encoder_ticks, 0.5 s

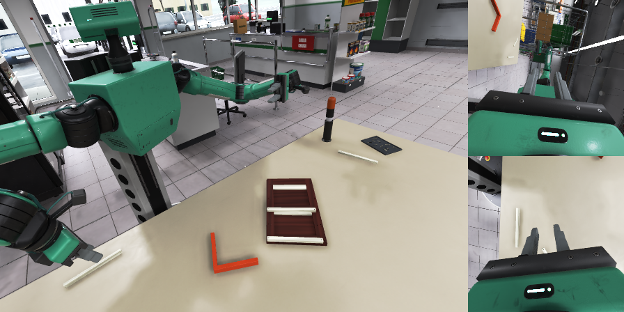R joints 68 110 -73 124 -67 78 -69, 326 -490 192, 0 33 -94, 99 -15 -5, 30. L joints 42 52 -28 98 148 -74 23, 544 220 337, -14 -99 0, 1 0 100, 32. Torso joints 585. Base. Camera 817 -615 643, -41 73 -55, 90 43 -11
2818,3294,1222,3458,1287,2939,1265,30,2524,2643,1724,3163,3732,1205,2304,32,585,0,0,2048

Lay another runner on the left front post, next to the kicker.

2818,3293,1223,3458,1286,2939,1266,30,2524,2643,1724,3162,3731,1205,2304,32,585,27,98,1987
